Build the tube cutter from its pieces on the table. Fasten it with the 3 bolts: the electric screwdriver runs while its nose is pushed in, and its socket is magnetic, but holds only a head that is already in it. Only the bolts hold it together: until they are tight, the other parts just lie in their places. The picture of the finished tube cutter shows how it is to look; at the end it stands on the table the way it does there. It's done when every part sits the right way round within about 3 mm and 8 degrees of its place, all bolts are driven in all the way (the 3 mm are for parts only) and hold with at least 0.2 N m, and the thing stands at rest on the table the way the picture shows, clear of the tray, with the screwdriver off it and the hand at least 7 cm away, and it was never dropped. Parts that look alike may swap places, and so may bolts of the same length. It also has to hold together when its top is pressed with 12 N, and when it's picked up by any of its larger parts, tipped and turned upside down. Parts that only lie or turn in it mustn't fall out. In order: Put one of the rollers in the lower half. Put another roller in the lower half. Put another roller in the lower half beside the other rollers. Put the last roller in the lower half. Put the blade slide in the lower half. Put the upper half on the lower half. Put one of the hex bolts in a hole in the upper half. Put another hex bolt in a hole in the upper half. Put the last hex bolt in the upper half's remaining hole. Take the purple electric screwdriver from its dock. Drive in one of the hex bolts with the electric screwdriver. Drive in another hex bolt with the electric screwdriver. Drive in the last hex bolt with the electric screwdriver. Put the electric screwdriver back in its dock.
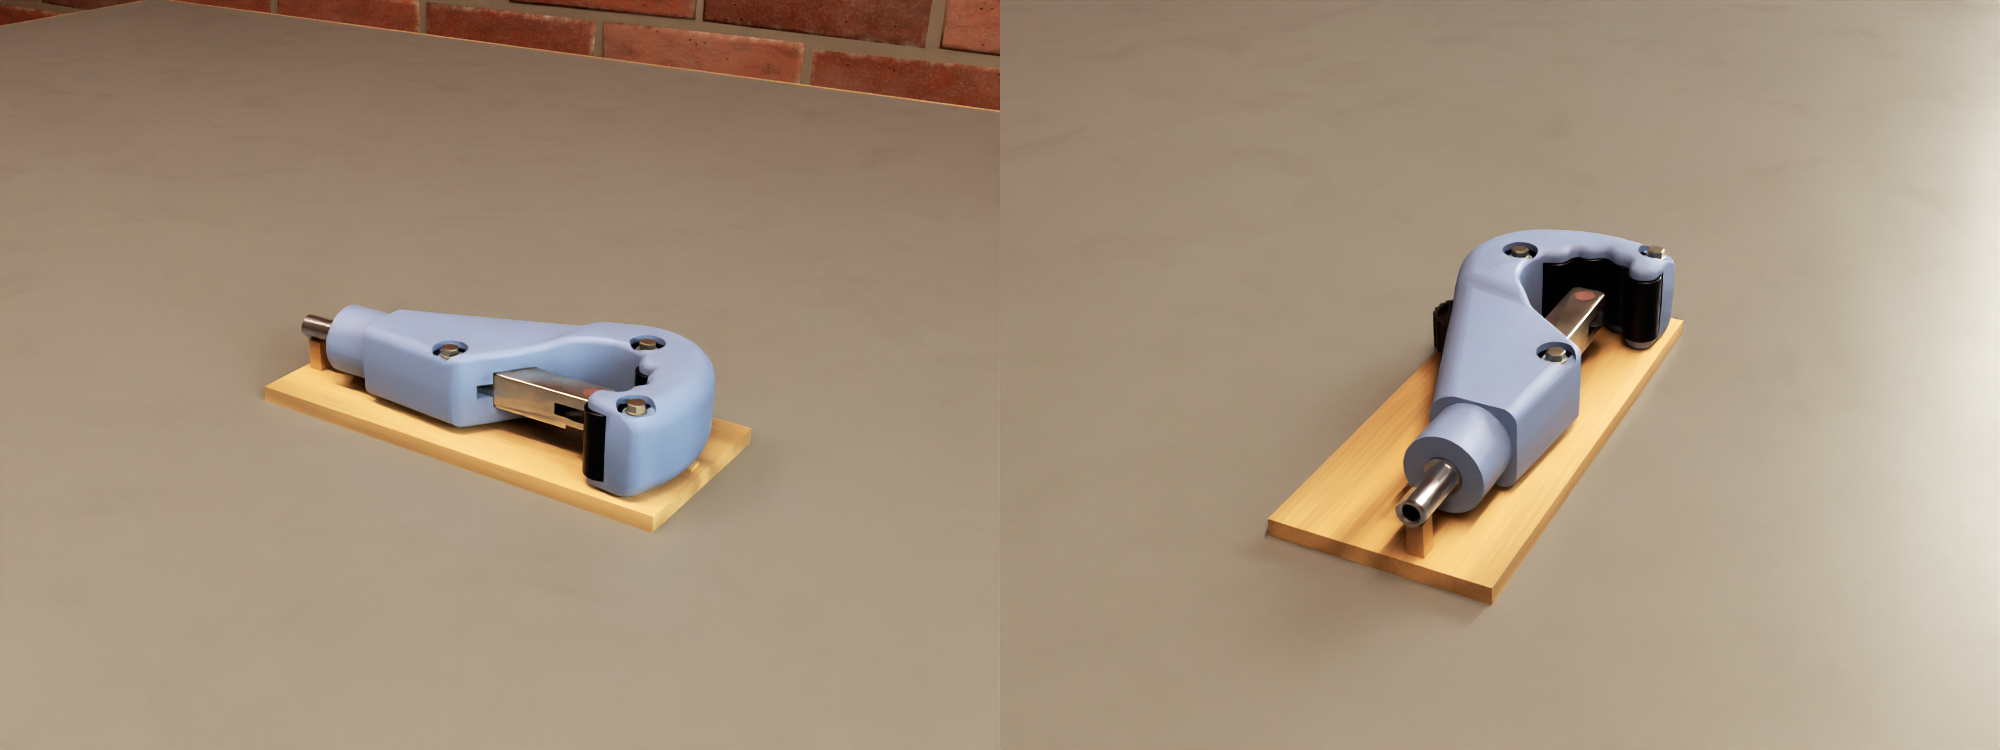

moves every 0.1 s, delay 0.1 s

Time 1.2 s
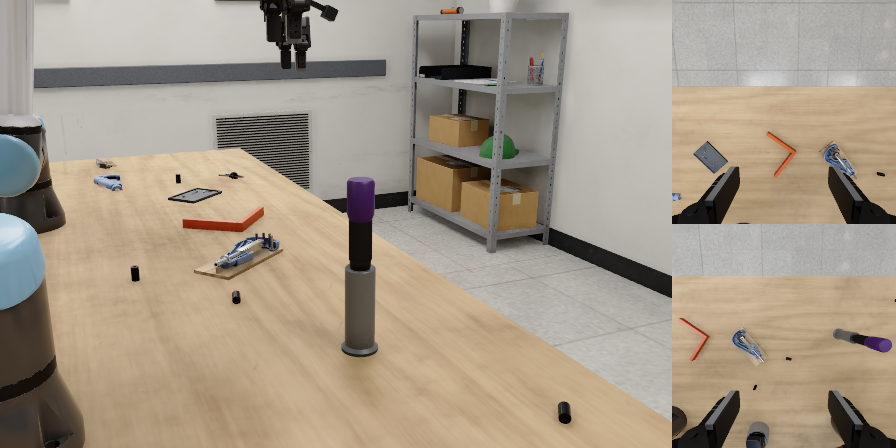C516 R480502496500600500539500408085 L477518594500600500539500408085

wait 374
R500496500 L500496500
R500491500 L499493500
R506492493501501500500 L495495501499499501500
R514498484501503500500 L489502503498498502500
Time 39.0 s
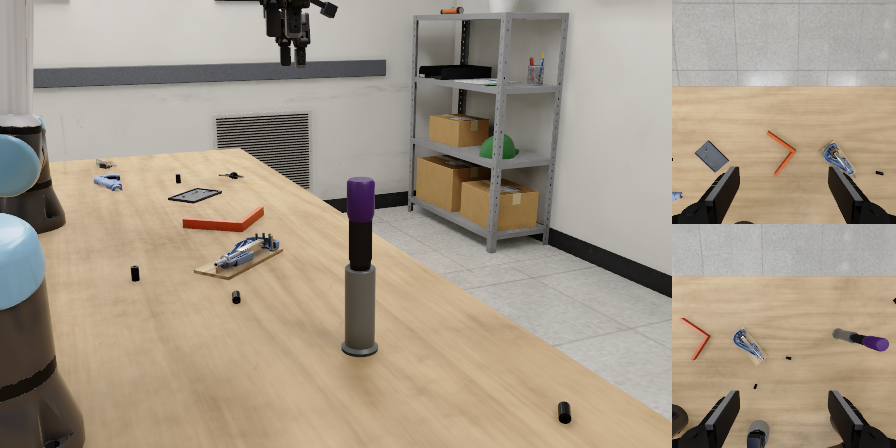C516 R480500496500600500539500408085 L477516594500600500539500408085

R520505476503508499500 L483515504495495504500
R523511472505513499460 L478528504492491507460
R522514471506515499460 L477536504491489509460
R521513471507516499460 L477537505491489509460
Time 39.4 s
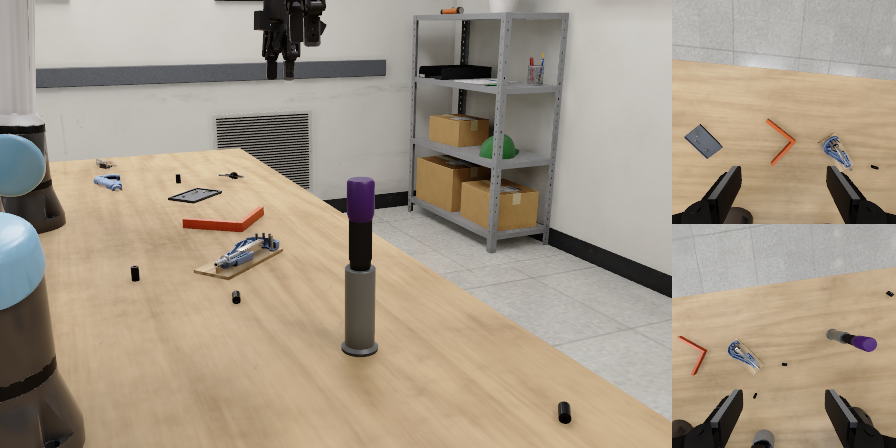C516 R489503485501600506525506403066 L468525596493599491548495413070

R521512473508517499477 L476537507491489510474
R521513475507517499500 L476537507491490510500
R521515475507516500500 L477537507492490510500
R521516475507516501500 L477537507492490511500
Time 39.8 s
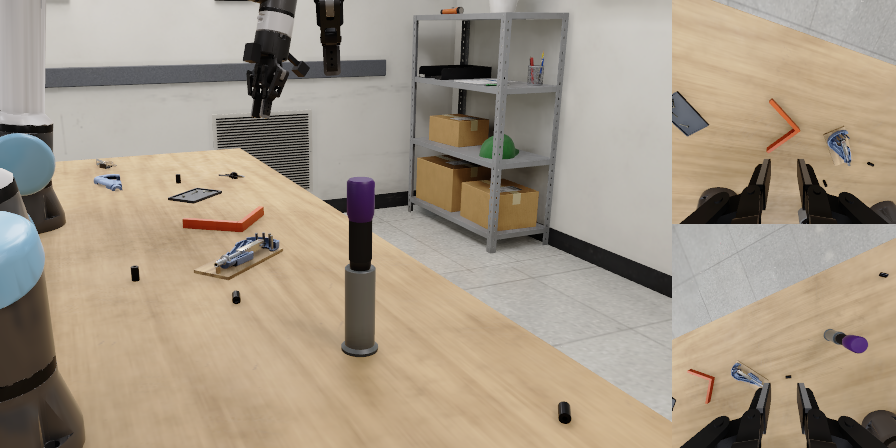C516 R499509474504599517500517401028 L458542599481595475563492423028

R521517474508517501500 L477537507492490512500
R521516475508516501500 L477536506493490512500
R521517475507516501500 L478532505494491511500
R521518475508516502500 L481528505495493510500
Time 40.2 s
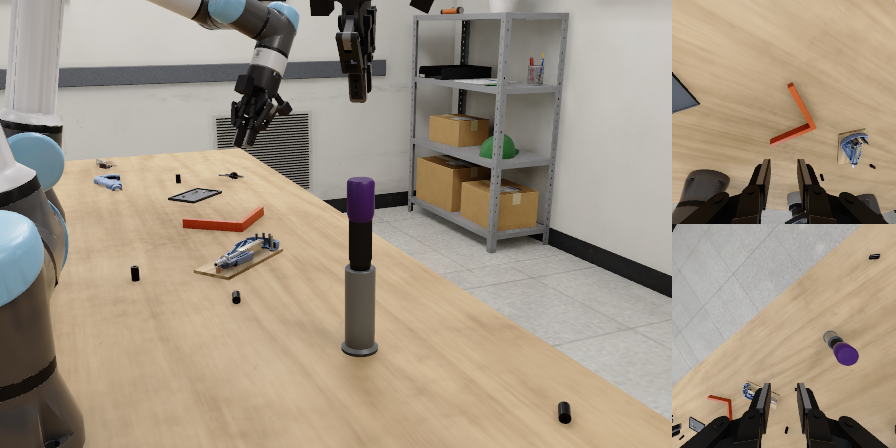C516 R508516462507596527475528407028 L448558602470587460575496434028

R520519476508516503500 L488519503497495507500
R520521477508516503500 L493512502498497504500
R519521477508515503500 L497505501
R518520476508515504500
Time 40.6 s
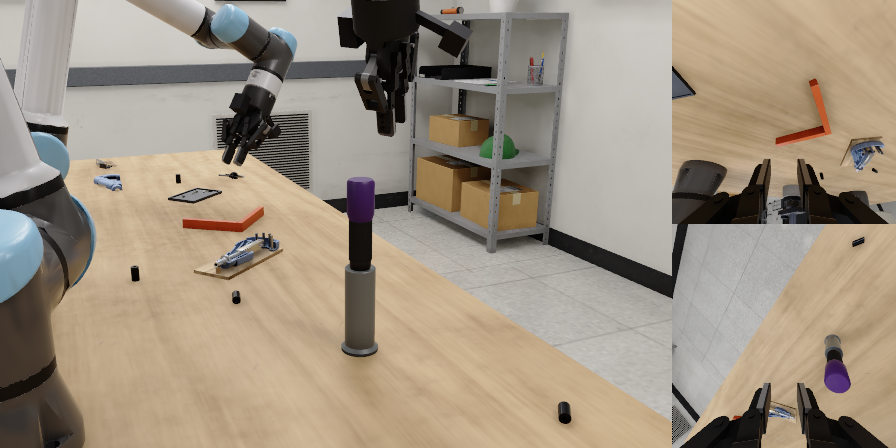C516 R517525452510592537452537420028 L443566603465582454580499439028

R519519476508515505500
R519520477509515505500
R519521477509515505500 L500500500
R518521476508514505500
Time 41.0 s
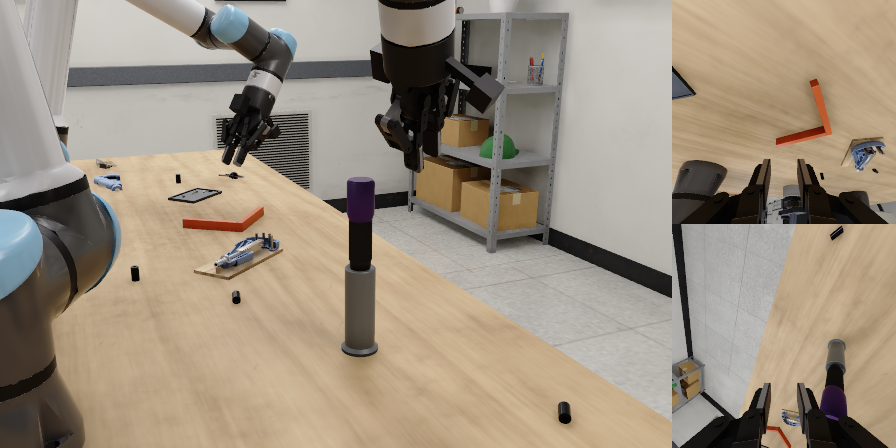C516 R526534441513588547432542439028 L443566603465582454579500439028

R518521476509514506500
R518522477509514506500
R518523477509514506500
R518523476509514507500
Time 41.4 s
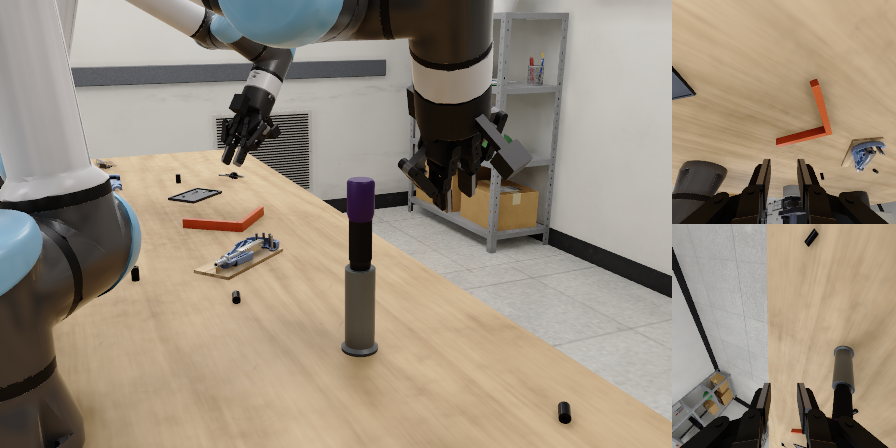C516 R534544431516582555418542462028 L443566603466582454579500439028

R517523477509513507500
R517524477510513508500
R516524479510512508500
R517524479509512508500
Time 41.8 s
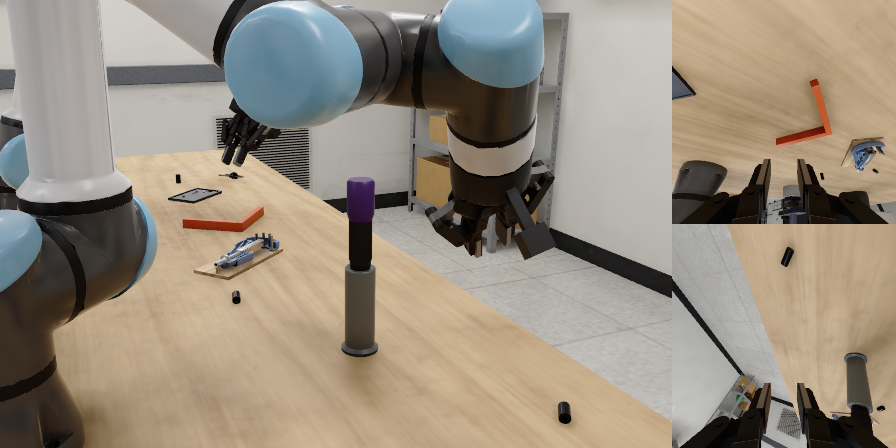C516 R542554421518575564407535485028 L443566603466582454579500439028

R517524479509512509500
R516525479510512509500
R516526480510512509500
R516528480510511509500
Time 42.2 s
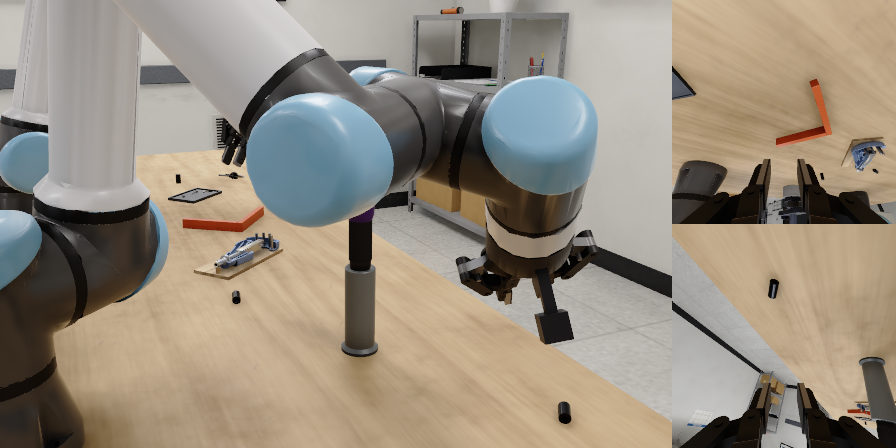C516 R549565411520568571403522507028 L443566603466582454579500439028

R516528482510511509500
R516528482510511510500
R514529484508508508500
R512531487506505505500
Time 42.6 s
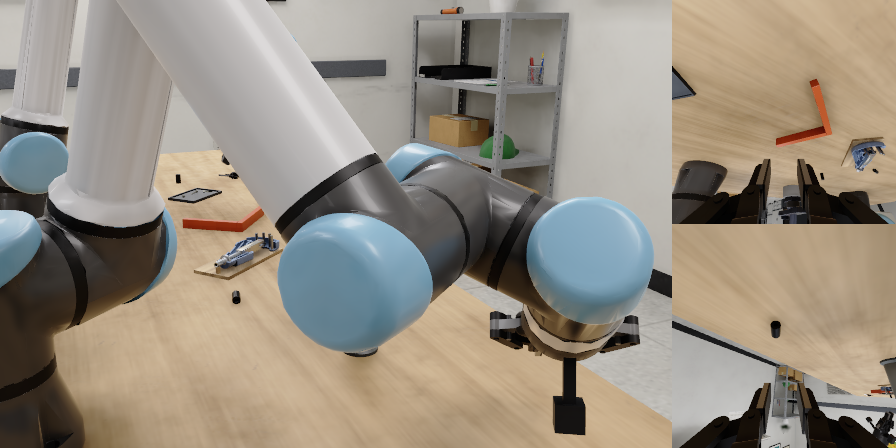C516 R557578403522560577403504524028 L443566603466582454579500439028

R507524493503503502500
R502516497
R500507500
R500502500
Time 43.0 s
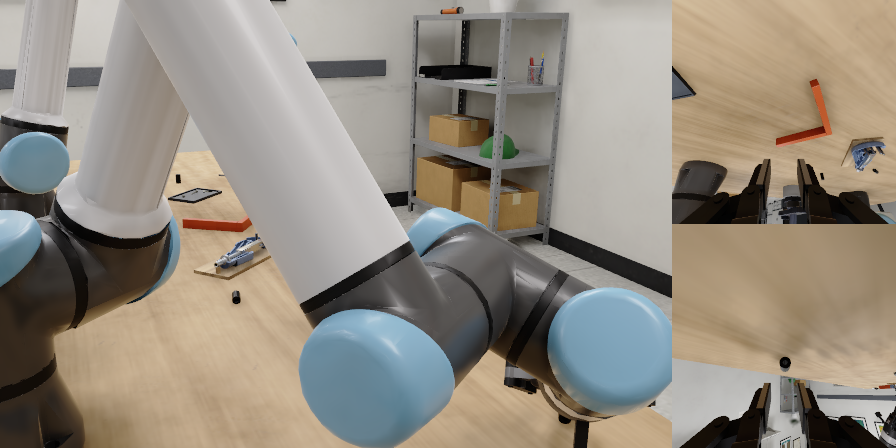C516 R559587400523557579404500528028 L443566603465582454579500439028

R500500500
hold
hold
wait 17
R500503500
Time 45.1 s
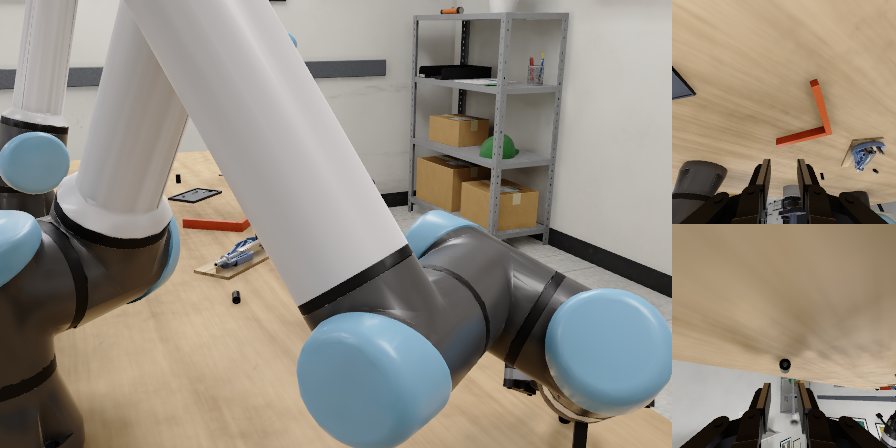C516 R559587400523557579404500528028 L443566603465582454579500439028

R500506500
R500510500
R499511500
R499509500
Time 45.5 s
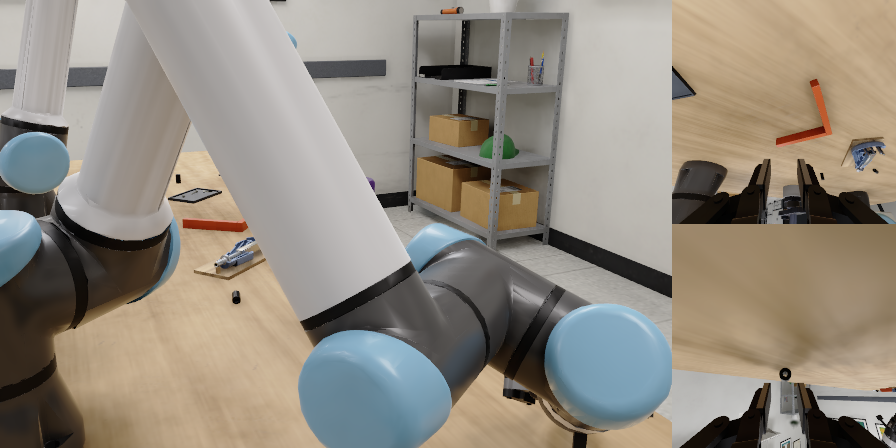C516 R559591400523557579404500528028 L443566603465582454579500439028

R500506500
hold
R500501500
R500500500500500500472
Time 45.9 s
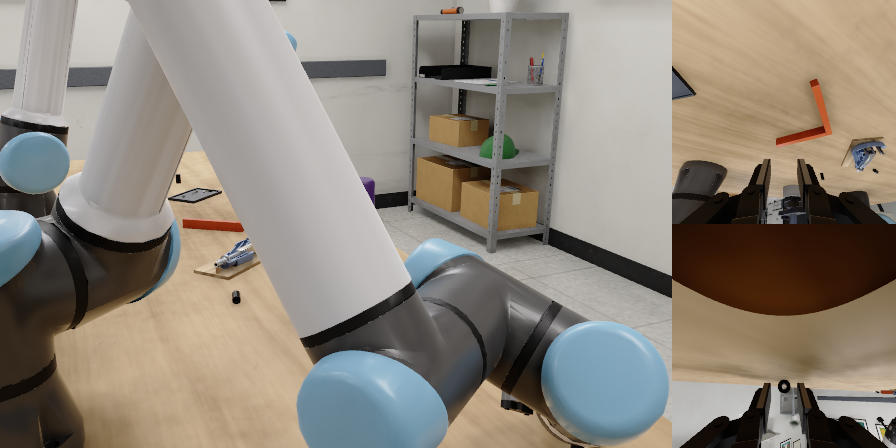C516 R559593400523557579404500528028 L443566603465582454579500439028

hold
hold
hold
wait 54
R500498500
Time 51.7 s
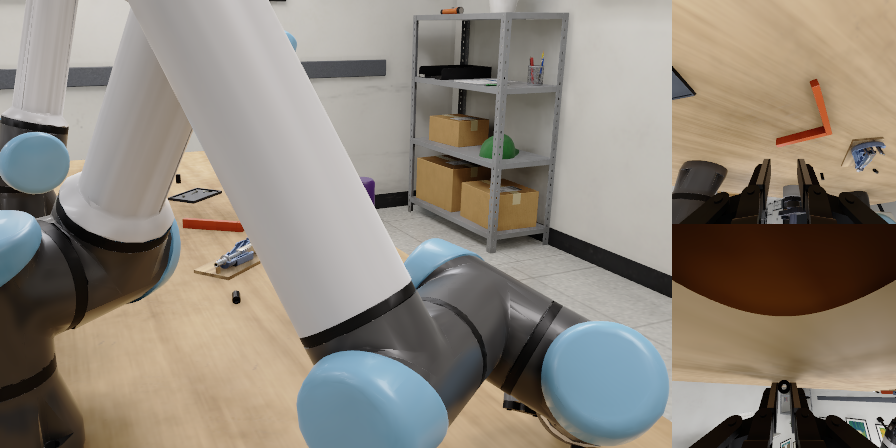C516 R559593401523557579404500528012 L443566603465582454579500439028

R500493500
R500485501499500500500
R498474503499499499500
R494464507497498497500
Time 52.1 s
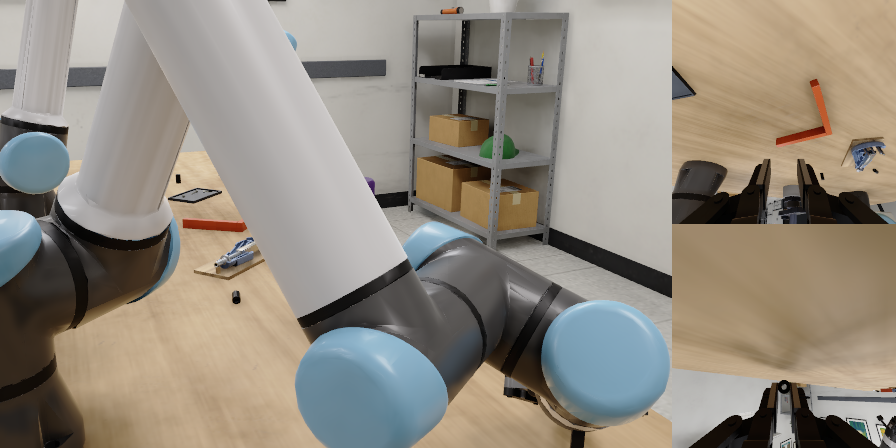C516 R559588401523558579404500528012 L443566603465582454579500439028

R488458514495496494500
R484456521493495491500
R482454526491493488500
R481456528490492488500
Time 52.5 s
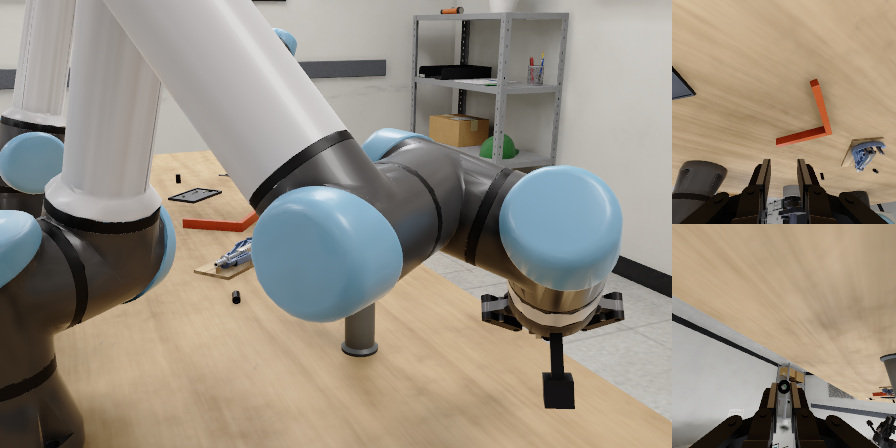C516 R553569408525562574403514521012 L443566603465582454579500439028

R481458529489492488500
R481461530489492488500
R481462530490492488500
R480462531489492489500
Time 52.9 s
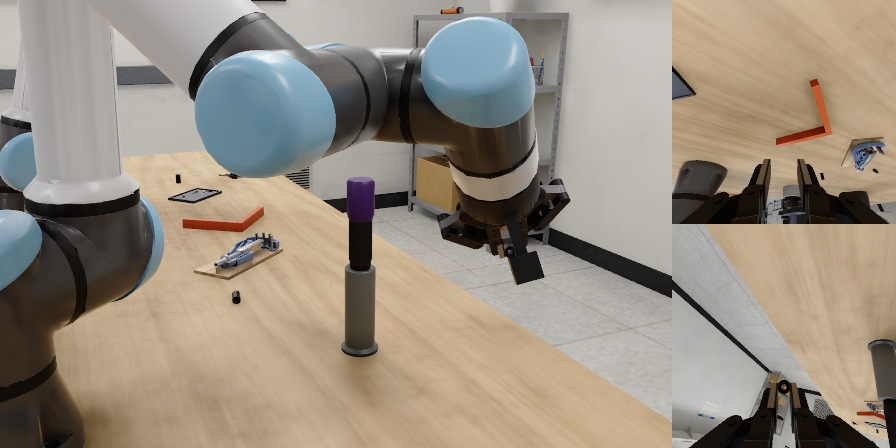C516 R545551421530568567406535506012 L443566603465582454579500439028

R479463532489491489500
R478466533489491489500
R476472535489491489500
R474475539488491489500
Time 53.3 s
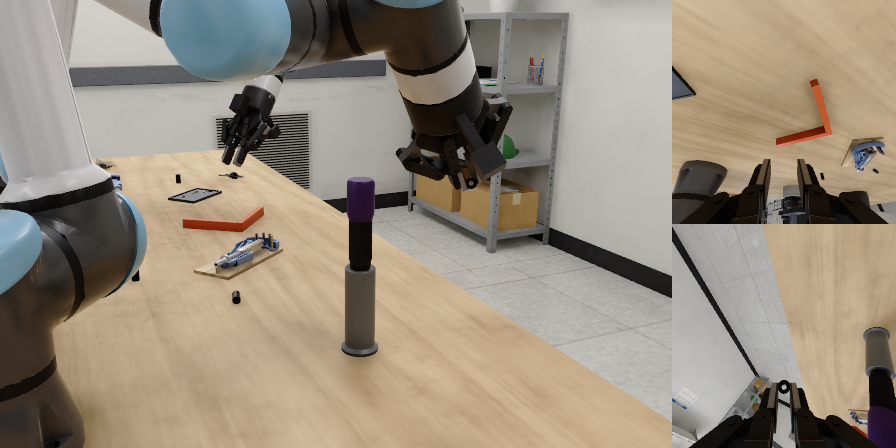C516 R535536435534574559414550487012 L443566603465582454579500439028

R473479540488491490500
R472482541489491491500
R470485544489491491500
R470491546488490491500
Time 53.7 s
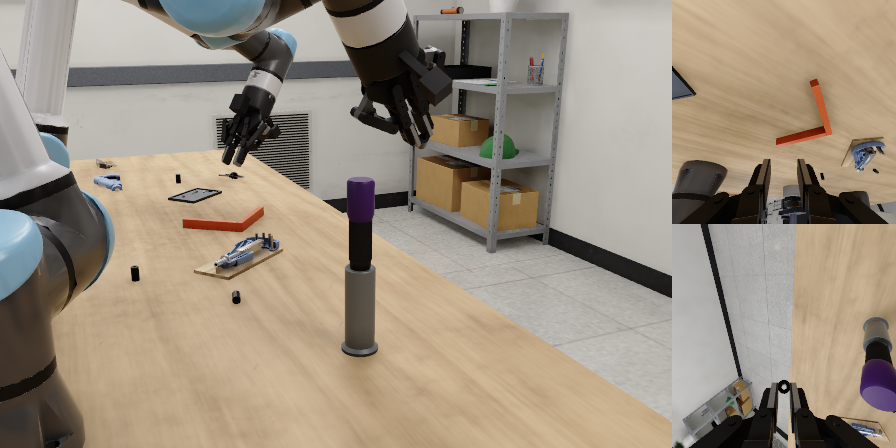C516 R523527453538578550426558466012 L443566603465582454579500439028

R469496547488490491500
R469503546488490491500
R472508540488490491500
R472512539488490492500
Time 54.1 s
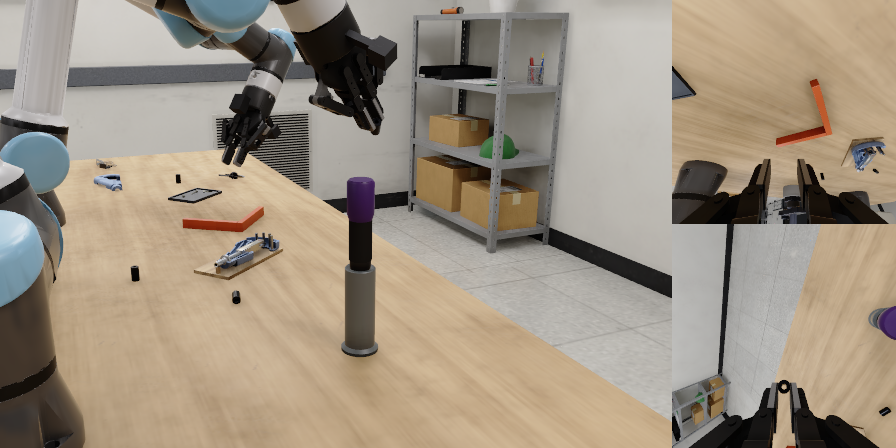C516 R509526474542581540441558444012 L443566603465582454579500439028

R471515540487490493500
R472517541487490493500
R473520541487490492500
R474524538487490493500
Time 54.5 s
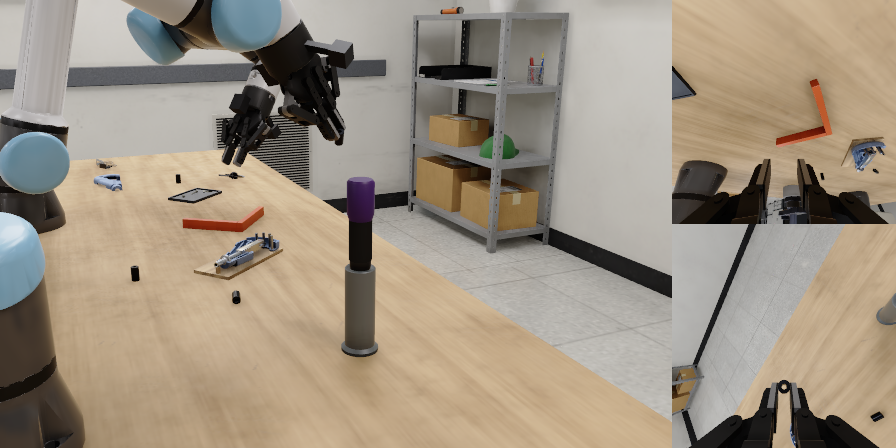C516 R497533491547583530457551425012 L443566603465582454579500439028

R475528538487490494500
R475530538487489494500
R474528537487489495500
R473528538486490495500
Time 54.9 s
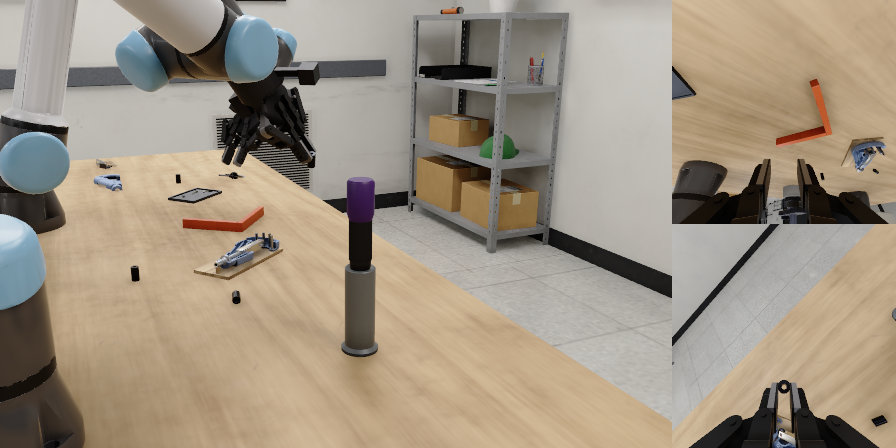C516 R485545508551584520475537410012 L443566603465582454579500439028

R474528538487490495500
R474529538487489495500
R475530537486489496500
R475532536486490497500
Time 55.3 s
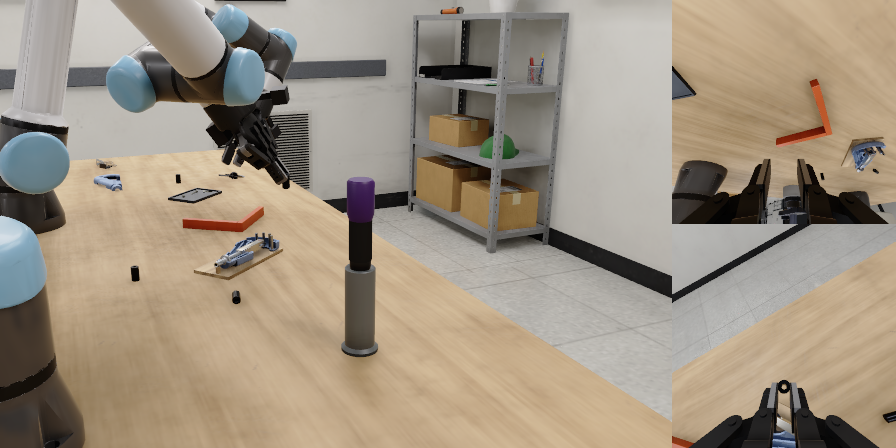C516 R473558525555583510492518402012 L443566603465582454579500439028

R476533535488491497500
R479532530491493498500
R485533523495496499500
R492527514498498500500
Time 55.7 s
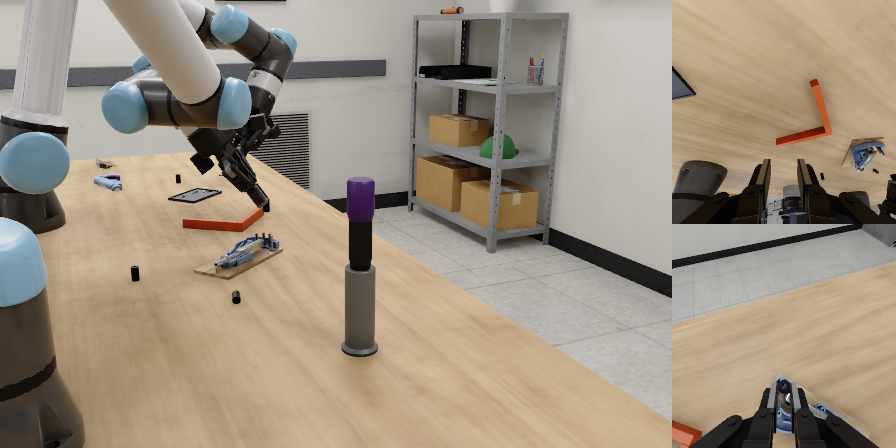C516 R464573539558582502504500400012 L443566603465582454579500439028

R498519505
R500510501
R501504500
hold
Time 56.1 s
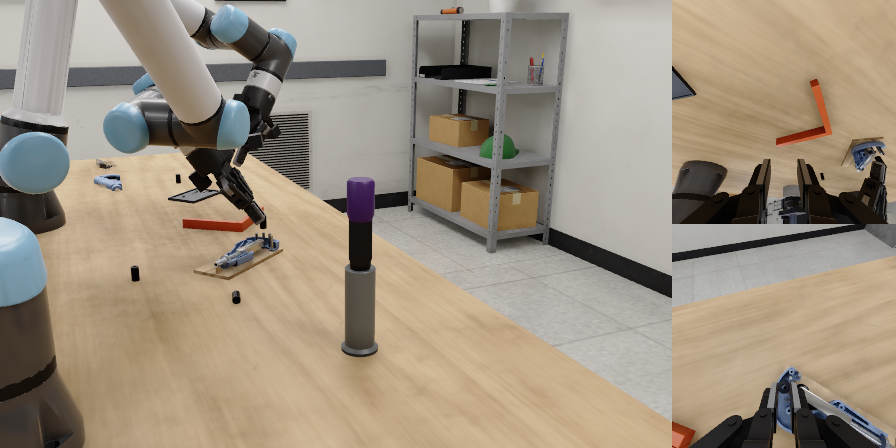C516 R462580542558582502505499400012 L443566603465582454579500439028

R500500499
hold
R500500500
hold
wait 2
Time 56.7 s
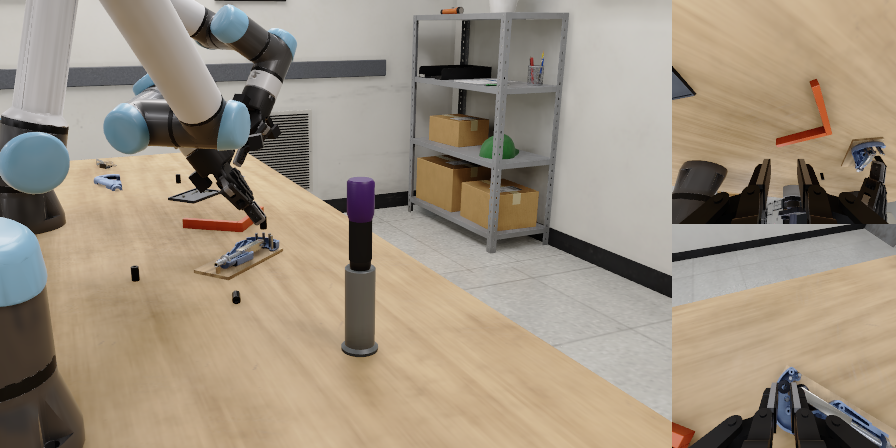C516 R462580542557582502505499400012 L443566603465582454579500439028

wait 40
R500501499
R500503499501500500500
R500503499
R499503499
R499503500
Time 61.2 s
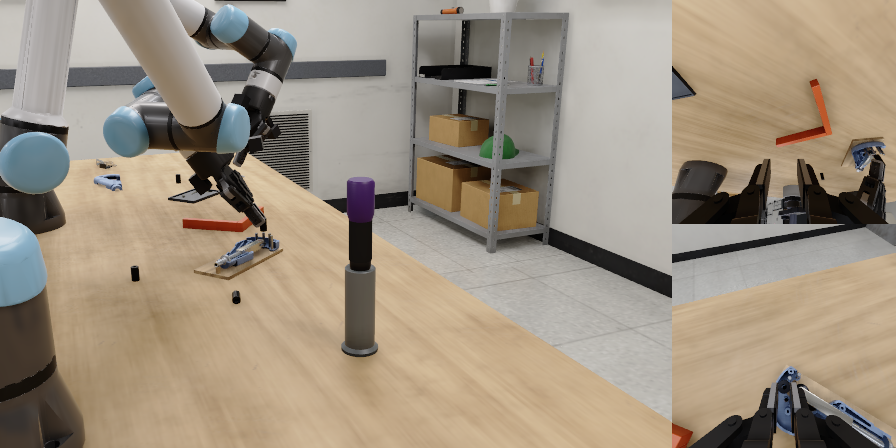C516 R462581541557582503505500400012 L443566603465582454579500439028

R500503500
R500503500
R501504499
R500505500
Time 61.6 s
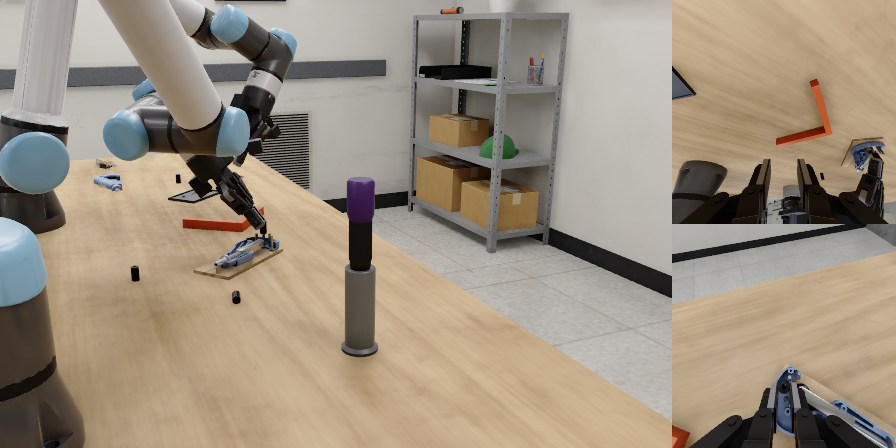C516 R462582541558582503505500400012 L443566603465582454579500439028

R500504500
R500504500
R500504499
R500505499
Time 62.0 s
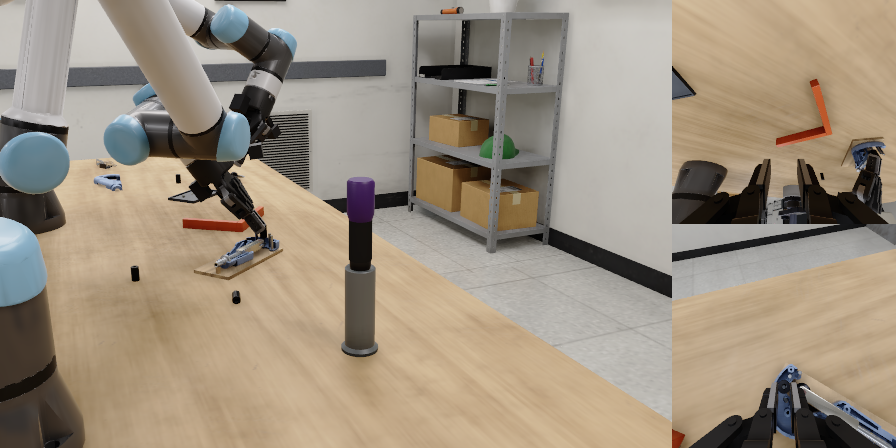C516 R462584541557582503505500400012 L443566603465582454579500439028

R500504499
R500503499
hold
hold
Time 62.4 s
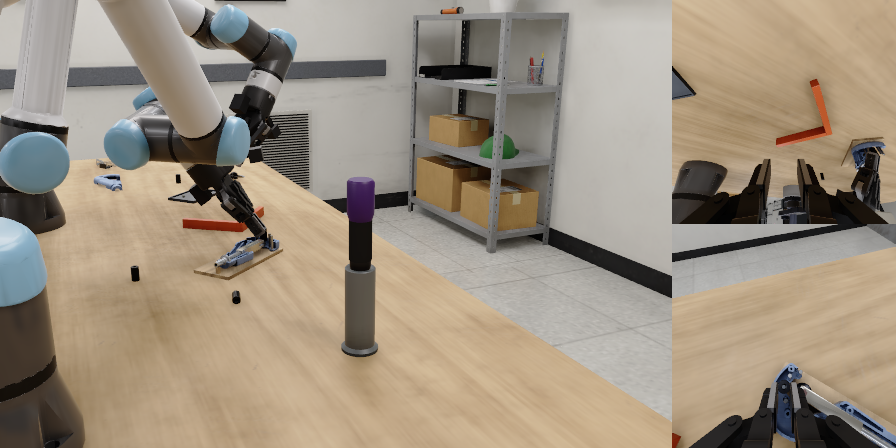C516 R462586541558582503505500400012 L443566603465582454579500439028

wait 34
R500500499500500500514
R500500499500500500506
hold
hold
